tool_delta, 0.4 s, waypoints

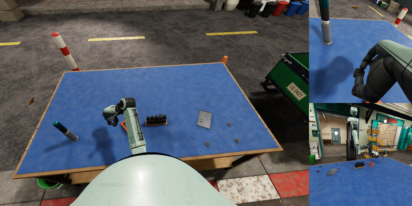R -295 782 433, -19 94 -26, -78 1 62, 11, tips 23 34 129, 24 75 131, 8 54 77, -14 51 68. Base. Camera 890, 0 79 61, 100 0 0

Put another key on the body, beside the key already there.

R391398430492499543489t500502498i501495497m500500500r500500500
